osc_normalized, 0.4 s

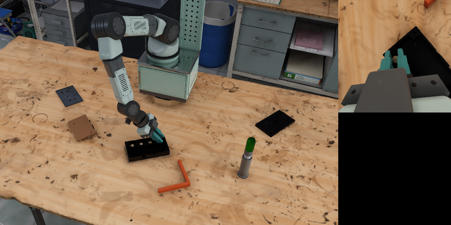R 353 76 44, -23 53 -82, 97 7 -22, 16. Camera 1398 423 1161, -72 -21 -66, -30 95 3

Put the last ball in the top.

[0.000, 0.000, 0.000, 0.000, 0.000, 0.000, 0.35]
